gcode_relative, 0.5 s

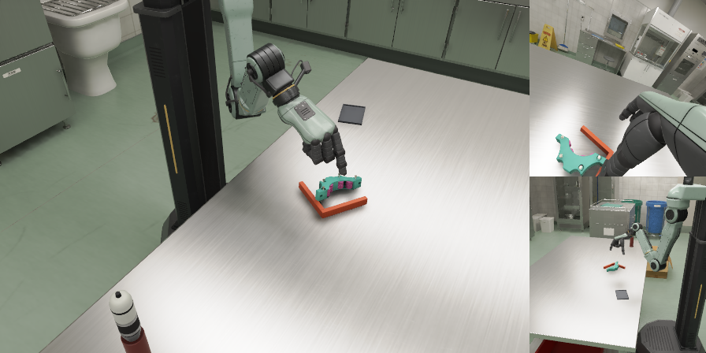R 462 -295 908, 18 13 -97, 86 -50 10, 76, tips 19 -10 148, 20 118 150, 8 53 90, -13 48 80. Base. Camera 694 -1130 1542, -33 71 -63, 91 41 -1

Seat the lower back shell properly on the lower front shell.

G91 G1 X-0.8 Y1.1 Z-22.0 A0.0 B0.0 C0.0 S54.1
M100 (thumb) 0.2 9.2 0.0
M100 (index) 0.1 -17.3 0.2
